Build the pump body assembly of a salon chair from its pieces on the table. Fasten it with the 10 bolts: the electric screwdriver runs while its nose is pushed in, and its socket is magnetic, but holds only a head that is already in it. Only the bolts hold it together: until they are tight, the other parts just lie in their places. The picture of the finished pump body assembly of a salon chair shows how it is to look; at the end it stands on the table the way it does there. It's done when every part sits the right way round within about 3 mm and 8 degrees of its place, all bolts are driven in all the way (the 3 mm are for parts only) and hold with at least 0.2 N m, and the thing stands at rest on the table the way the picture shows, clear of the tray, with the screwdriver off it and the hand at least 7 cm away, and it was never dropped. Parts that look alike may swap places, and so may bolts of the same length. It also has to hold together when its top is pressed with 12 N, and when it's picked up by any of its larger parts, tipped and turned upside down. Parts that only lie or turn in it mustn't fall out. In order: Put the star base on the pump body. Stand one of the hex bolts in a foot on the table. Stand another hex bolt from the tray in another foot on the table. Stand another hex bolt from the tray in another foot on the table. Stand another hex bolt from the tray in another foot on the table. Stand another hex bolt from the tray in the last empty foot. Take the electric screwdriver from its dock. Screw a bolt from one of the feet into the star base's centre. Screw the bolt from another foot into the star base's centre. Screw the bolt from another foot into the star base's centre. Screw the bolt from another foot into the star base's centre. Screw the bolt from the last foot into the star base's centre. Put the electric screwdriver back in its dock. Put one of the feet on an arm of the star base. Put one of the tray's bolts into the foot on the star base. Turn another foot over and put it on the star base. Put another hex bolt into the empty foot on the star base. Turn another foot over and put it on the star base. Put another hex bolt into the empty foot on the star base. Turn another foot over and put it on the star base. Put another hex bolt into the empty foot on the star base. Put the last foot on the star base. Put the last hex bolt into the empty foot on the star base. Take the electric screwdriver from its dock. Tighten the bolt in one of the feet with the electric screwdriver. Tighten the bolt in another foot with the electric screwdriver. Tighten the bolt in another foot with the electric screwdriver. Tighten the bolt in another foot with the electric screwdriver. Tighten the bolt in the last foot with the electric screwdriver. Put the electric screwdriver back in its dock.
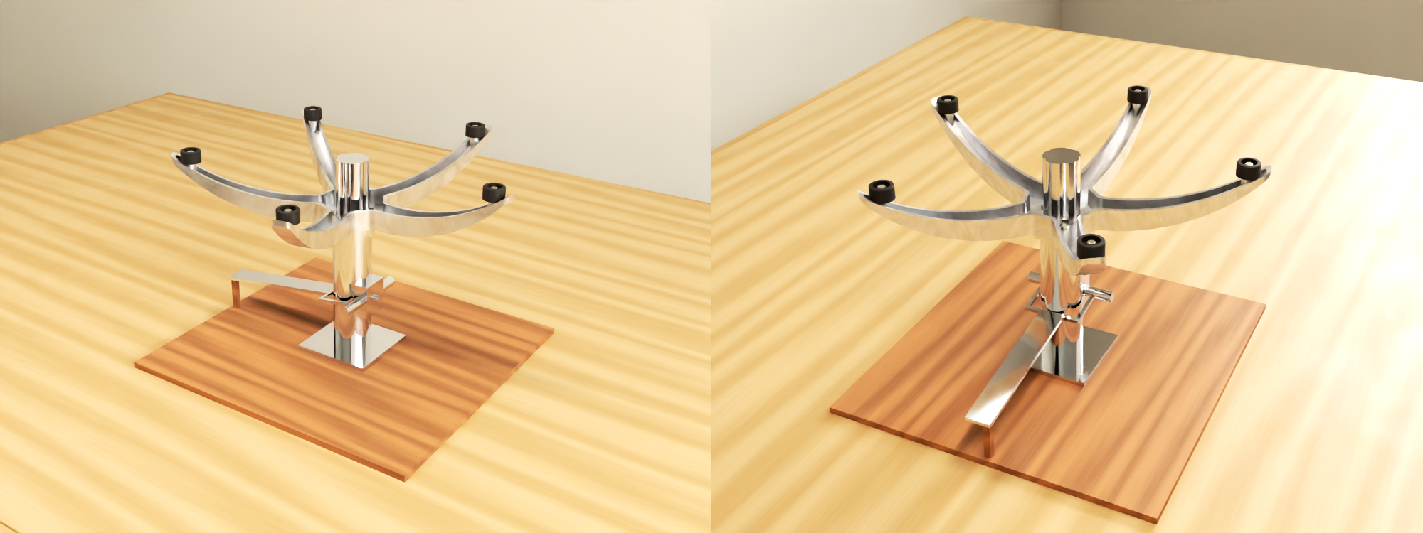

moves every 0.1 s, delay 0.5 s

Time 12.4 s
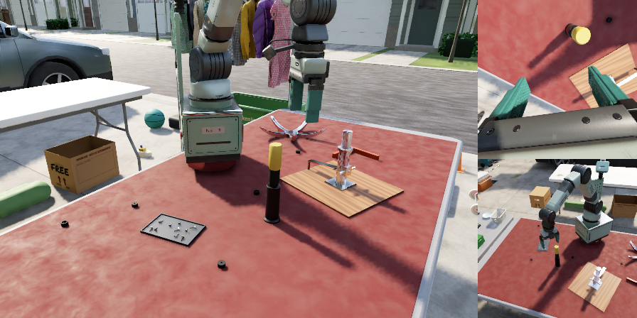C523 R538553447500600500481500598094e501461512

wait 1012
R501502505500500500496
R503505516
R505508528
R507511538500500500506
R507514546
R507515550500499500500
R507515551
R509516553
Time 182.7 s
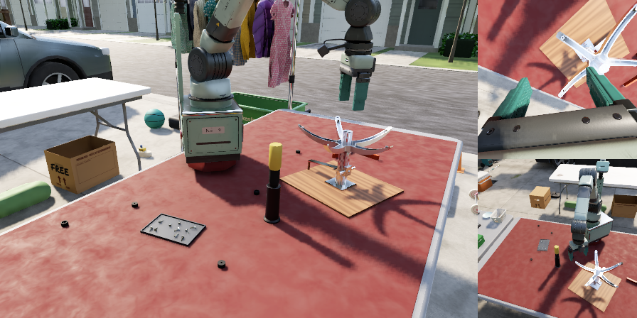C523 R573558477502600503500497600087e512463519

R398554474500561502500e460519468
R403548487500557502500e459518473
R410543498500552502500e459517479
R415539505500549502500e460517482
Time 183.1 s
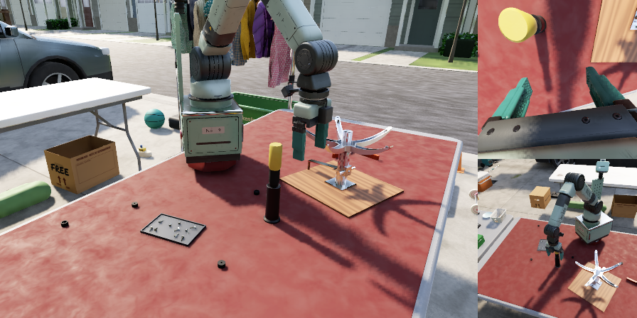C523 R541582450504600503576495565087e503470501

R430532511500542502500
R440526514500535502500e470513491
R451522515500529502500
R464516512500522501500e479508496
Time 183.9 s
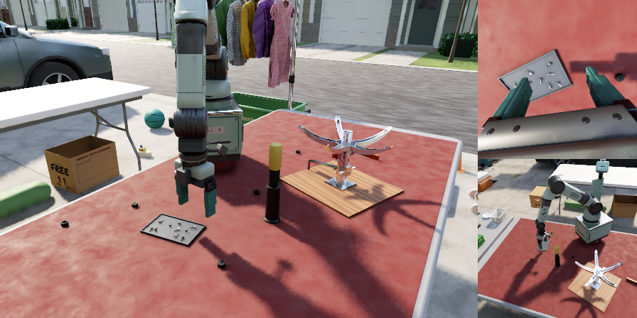C523 R471616444501600500575499433087e473484481

hold
R500500500
R500500500500500500460
R500505500500500500460
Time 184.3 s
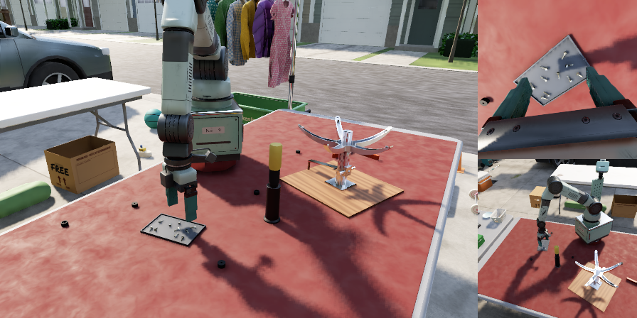C523 R463620447500600500562500421087e467486480

R500510500500500500460
R500514500500500500460
R500514499500500500469
R500511499
R500507499
R500504500
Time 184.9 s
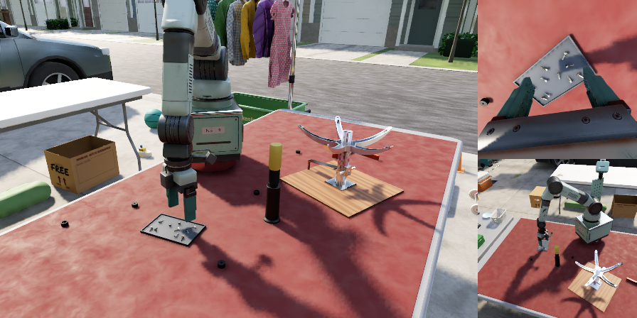C523 R463621447500600500562500421072e467487479

hold
hold
hold
hold
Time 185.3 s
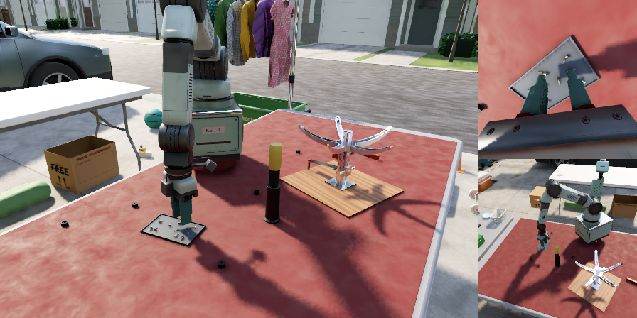C523 R463626447500600500562500421034e467491477

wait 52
R500501500500500500476
hold
R500503500500501500500
R500504499
R499505499500501500500
R499505499500501500500
R499505500
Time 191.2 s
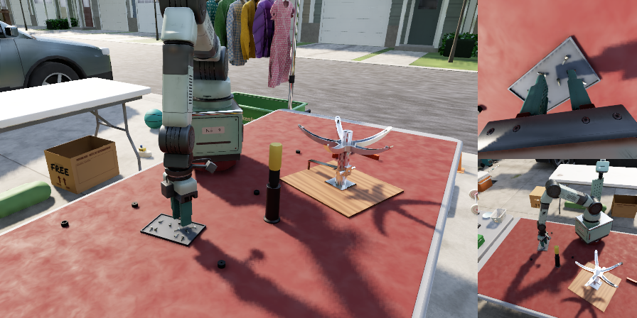C523 R463627447500600500562500421034e467492476

R500505500
R500505500
R500505500
R500505500
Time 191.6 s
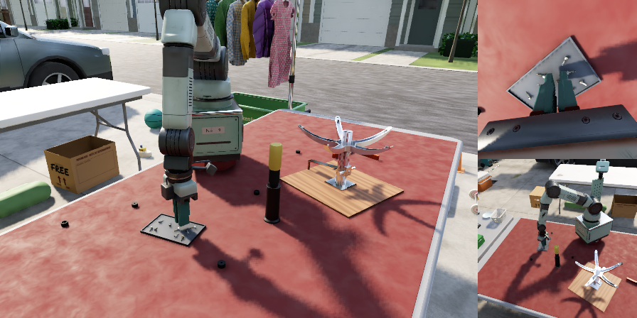C523 R463629447500600500561500421010e467493475

R500504500
R500504500
R500504500
R500503500
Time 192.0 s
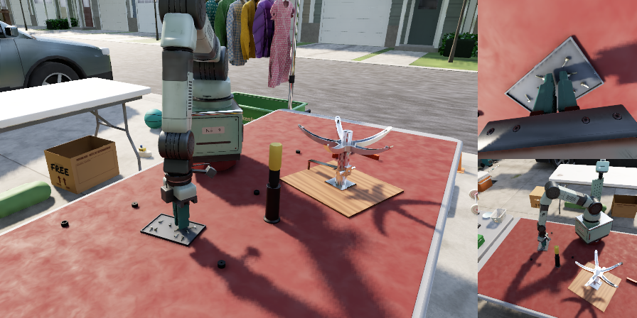C523 R462631447500600500560500420010e466495474

R500502500
R500500500
hold
hold
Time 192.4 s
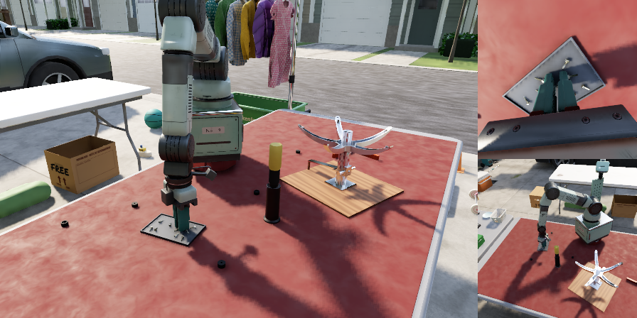C523 R462633447500600500560500420010e466497474

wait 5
R500500500500501500490
hold
R500500500500500500500
hold
hold
hold
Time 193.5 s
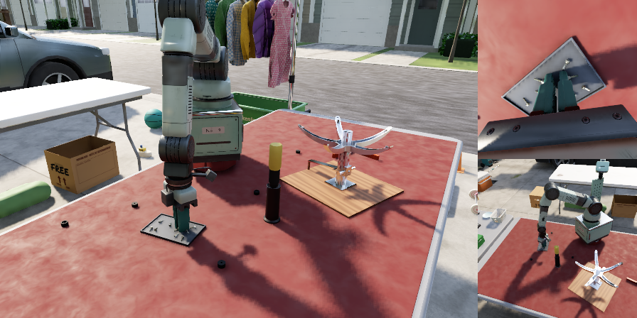C523 R462633447500600500560500420010e466497473

hold
hold
hold
hold
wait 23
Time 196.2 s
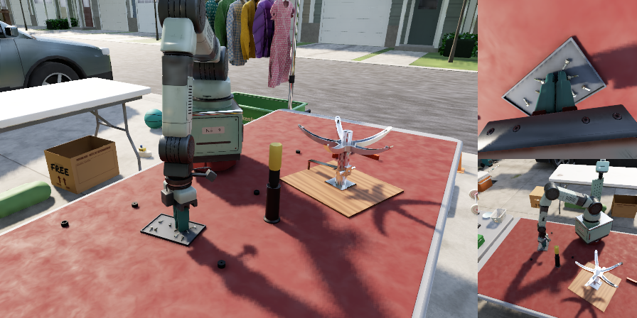C523 R462633447500600500560500420006e466497473

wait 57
R500496500
R501491500
R502486503501498500500
R504483506502495500500
R508480511503490500500
R512478517504487500500
R515478521504484501500
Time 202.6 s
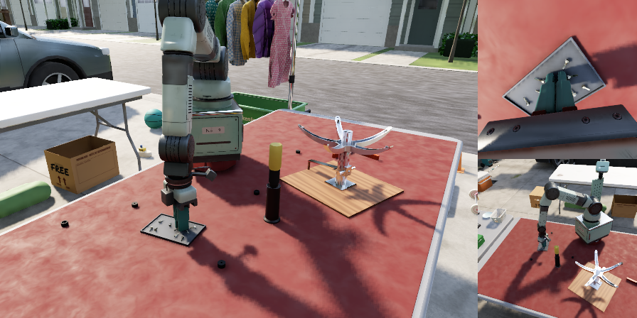C523 R462632447500600500560500420006e466497474

R515479523505482501500
R515481524506481501500
R516481524506481501500
R516482523506481501500
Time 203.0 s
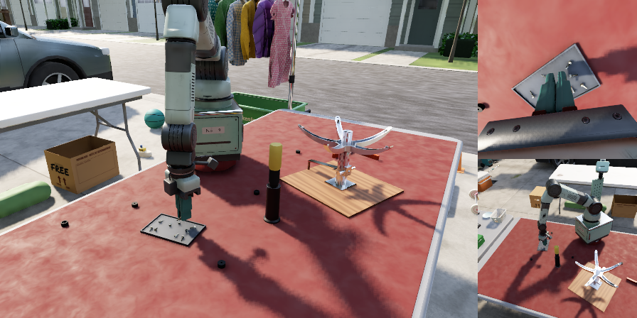C523 R465625450500600503568502426006e468491477

R515482523506481501500
R515483522506481501500
R515484522506481502500
R515485523506481502500
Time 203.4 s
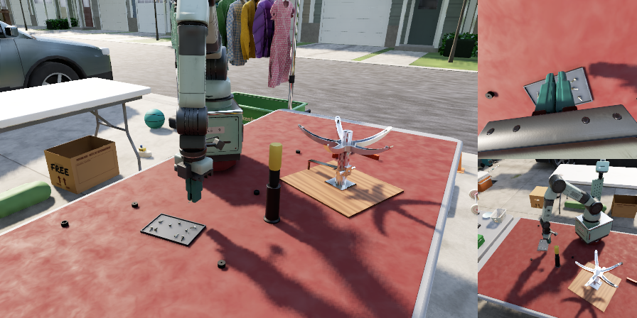C523 R471616460497600509584508446006e473482483

R515486523505482502500
R516486523505482503500
R516486523505481503500
R515488522505481503500e513491514
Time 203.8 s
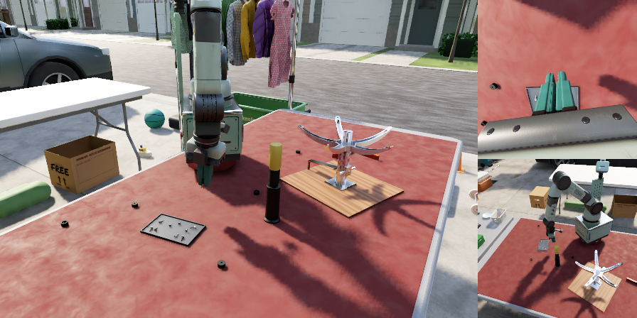C523 R477609469492598515595513472006e479475489

R515489522505481503500
R515489521505482503500
R515488523506481504500
R515489522505481504500
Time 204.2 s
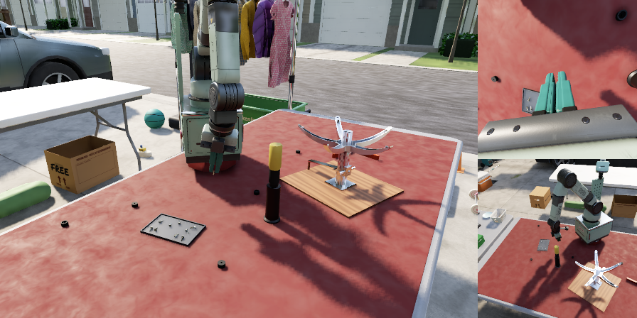C523 R484603479483597519598518500006e487470495

R515491522505482504500
R515492522504482504500
R516492523504481505500
R516492523504481505500
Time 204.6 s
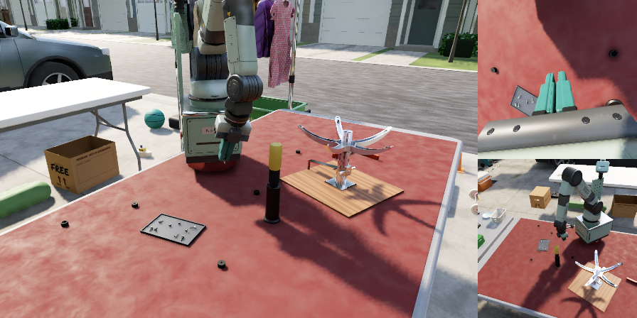C523 R490598488473594520594521527006e493466501

R517493523505481505500
R516493521504482505500
R516494521504482505500
R516494520504482505500
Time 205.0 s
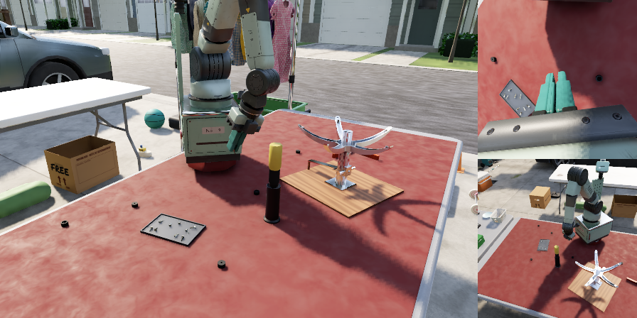C523 R496594498462591517582524553006e499464508

R516495519503481506500
R516496520503481506500e518504509
R516497522503481506500
R517498522503482506500
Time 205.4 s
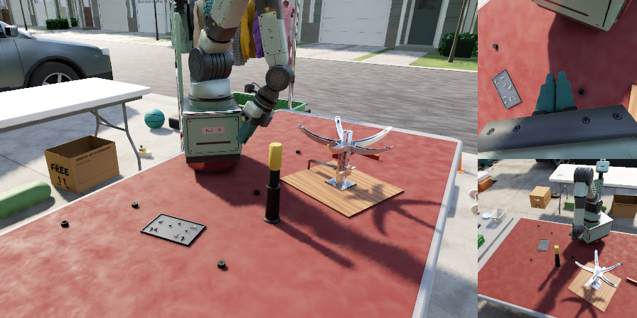C523 R502591507452587510562526574006e507463514

R517498521502482506500
R517498521502482507500
R517499521502482507500
R518501521502482507500
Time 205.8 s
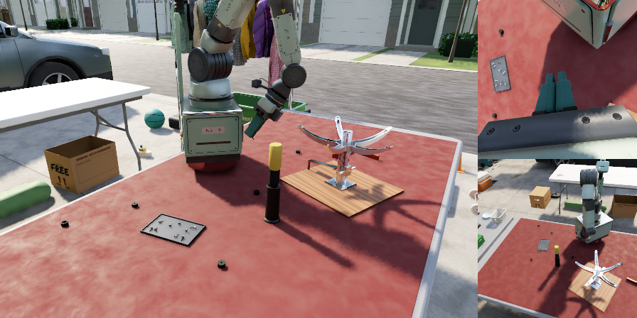C523 R509589515444583499538526589006e514463519

R518502520501482507500
R519502521501481507500
R518502521500482507500
R519503522500482507500
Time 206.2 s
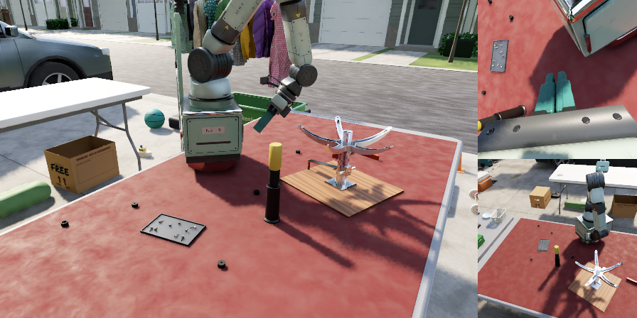C523 R516588525438577486511526596006e523466525

R518504521500482507500e525519518
R519505521499481507500
R519506519499482507500
R520507521499482507500
